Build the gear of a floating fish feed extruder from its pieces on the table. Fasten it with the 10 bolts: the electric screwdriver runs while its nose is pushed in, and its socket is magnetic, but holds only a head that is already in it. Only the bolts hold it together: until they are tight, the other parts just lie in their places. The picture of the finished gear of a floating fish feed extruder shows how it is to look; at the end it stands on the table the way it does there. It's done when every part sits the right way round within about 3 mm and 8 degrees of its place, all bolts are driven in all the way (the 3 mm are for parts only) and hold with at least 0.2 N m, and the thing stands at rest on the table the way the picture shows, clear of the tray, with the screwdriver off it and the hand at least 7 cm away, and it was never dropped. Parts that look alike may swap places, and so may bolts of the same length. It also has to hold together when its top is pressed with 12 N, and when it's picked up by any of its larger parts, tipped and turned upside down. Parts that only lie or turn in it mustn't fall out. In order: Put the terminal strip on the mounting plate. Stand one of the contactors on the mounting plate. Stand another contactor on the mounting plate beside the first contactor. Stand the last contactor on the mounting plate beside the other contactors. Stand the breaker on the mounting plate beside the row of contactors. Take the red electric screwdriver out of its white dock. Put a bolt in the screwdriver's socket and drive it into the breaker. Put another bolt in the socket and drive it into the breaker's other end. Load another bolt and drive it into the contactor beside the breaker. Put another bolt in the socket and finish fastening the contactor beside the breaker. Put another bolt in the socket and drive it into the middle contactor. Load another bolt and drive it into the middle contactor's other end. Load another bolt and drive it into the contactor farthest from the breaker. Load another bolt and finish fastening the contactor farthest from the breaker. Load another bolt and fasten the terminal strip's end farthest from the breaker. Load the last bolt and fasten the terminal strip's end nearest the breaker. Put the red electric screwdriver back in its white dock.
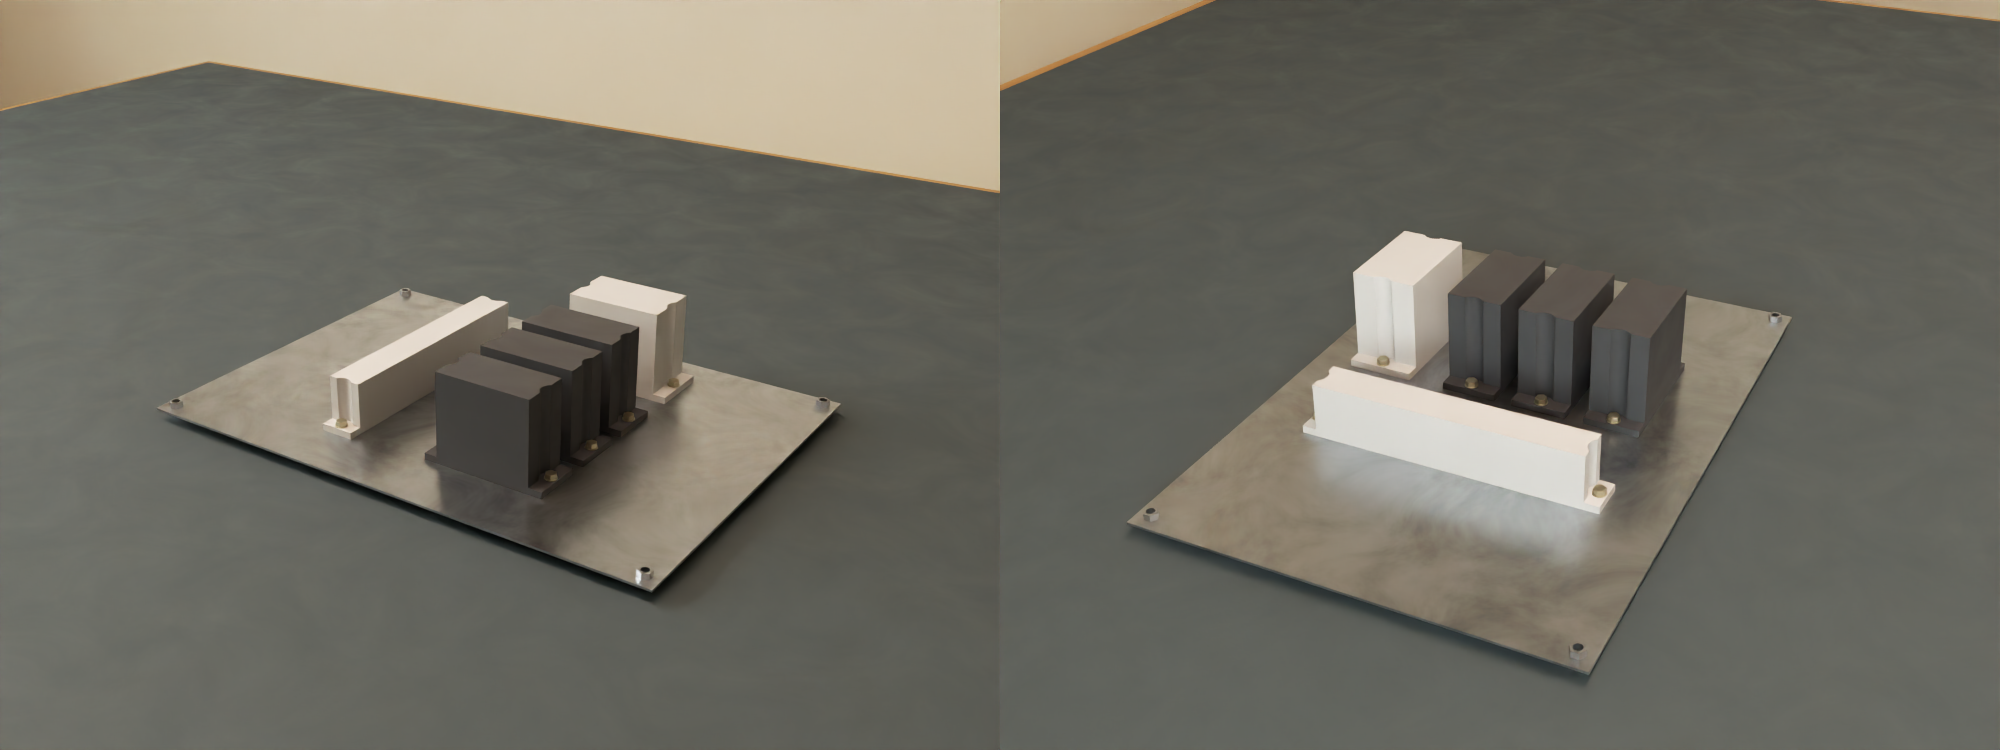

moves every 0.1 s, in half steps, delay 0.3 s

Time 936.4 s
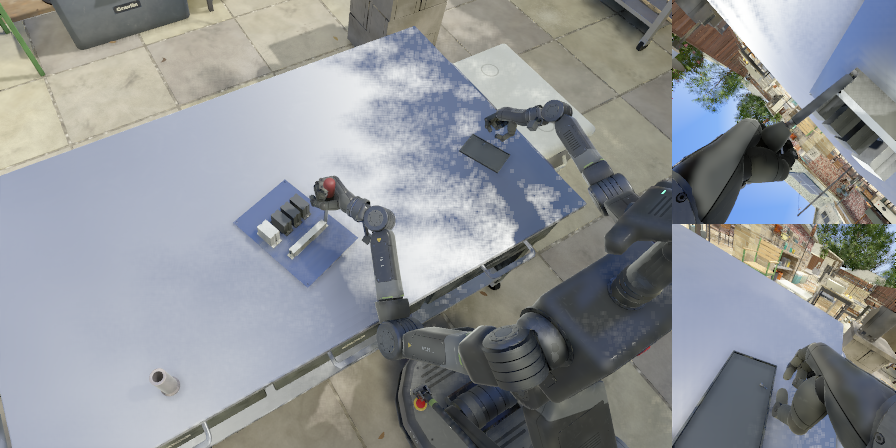C560 R648798517474596493431486571005t518532607i518562608m507543574r490540566l479539559e704759431 L493769430400506499500480402000t535437603i520464569m505465569r491469565l478470562e554780335

hold
L501510498
hold
hold
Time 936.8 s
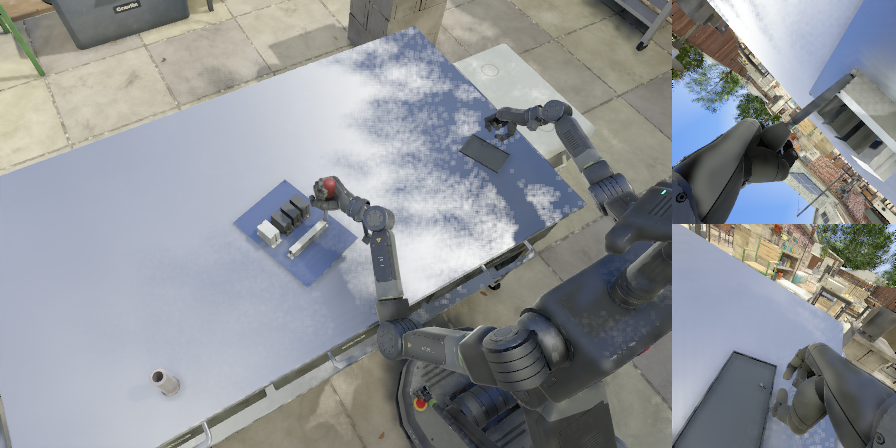C560 R648798517474596493431486571005t518532607i518562608m507543574r490540566l479539559e704759431 L493769430400506499500480402000t535437603i520464569m505465569r491469565l478470562e554780335

hold
hold
hold
hold
